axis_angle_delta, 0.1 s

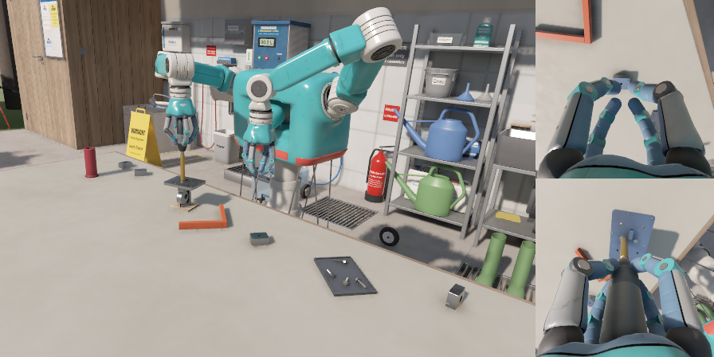R 475 15 214, -1 0 -100, -98 20 1, 24, tips 0 -18 122, 17 0 122, 0 20 122, -20 0 122. L 395 270 178, 0 -1 -100, -94 -34 0, 16, tips 0 15 123, 15 0 123, 0 -15 123, -15 0 123. Base. Camera 1041 986 470, -66 -69 -31, -73 68 6

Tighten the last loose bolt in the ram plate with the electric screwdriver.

right position: -1.7 -0.6 0.8; rotation: -0.57 0.79 0.25 0.1; gripper: 0.9; thumb: 0.0 3.2 -2.5; index: -4.0 0.0 -3.7; middle: -0.2 -4.1 -3.6; ring: 4.2 0.0 -3.8
left position: -0.1 0.0 0.1; rotation: -0.03 -1.00 -0.03 0.1; gripper: 1.7; thumb: 0.0 -0.1 -0.1; index: 0.0 0.0 0.0; middle: 0.0 0.0 0.0; ring: 0.0 0.0 0.0
base: 0.0 0.0 0.0
